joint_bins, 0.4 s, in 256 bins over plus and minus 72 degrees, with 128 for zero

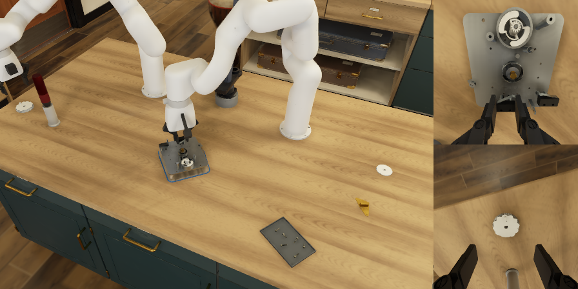R joints -43 27 -9 102 5 52 51, 417 -774 869, -1 0 -100, -97 26 1, 85. L joints 50 11 -2 129 1 40 93, 368 -17 844, 0 0 -100, 71 -71 0, 29. Camera 1240 533 1739, -67 -31 -68, -43 90 0

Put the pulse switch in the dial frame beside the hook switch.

128 128 128 128 128 128 128 244 128 128 128 128 128 128 128 39
